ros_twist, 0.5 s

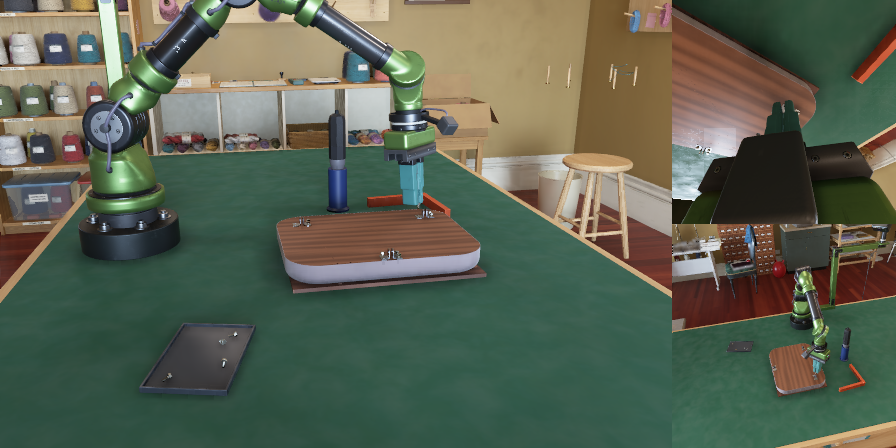R 504 -56 73, 6 -6 -100, 76 66 0, 5. Camera 200 -1078 375, 15 94 -32, 99 -16 -1

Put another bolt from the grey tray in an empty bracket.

twist: {linear: {x: -0.001, y: -0.001, z: -0.019}, angular: {x: 0.00, y: 0.00, z: 0.00}}
gripper: {position: 0.005}
